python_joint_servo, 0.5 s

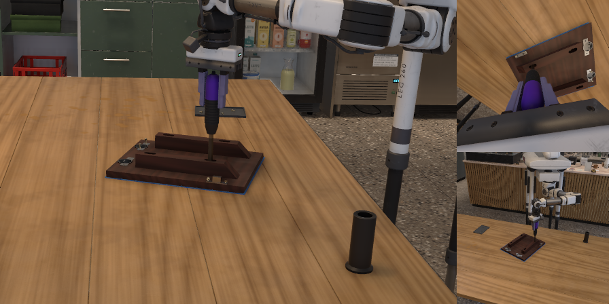R joints -32 97 87 111 82 90 63, 657 -191 183, 0 0 -100, 61 -80 0, 31. Torso joints 632. Base. Camera 1482 1165 591, -51 -80 -31, -85 53 5
arm.servo_j([-0.550, 1.700, 1.519, 1.945, 1.431, 1.576, 1.091])
arm.gripper.move(0.031)
torso.move(0.632)
base.move(0.000, 0.000, 0.000)

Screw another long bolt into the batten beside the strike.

arm.servo_j([-0.549, 1.692, 1.532, 1.945, 1.439, 1.570, 1.093])
arm.gripper.move(0.000)
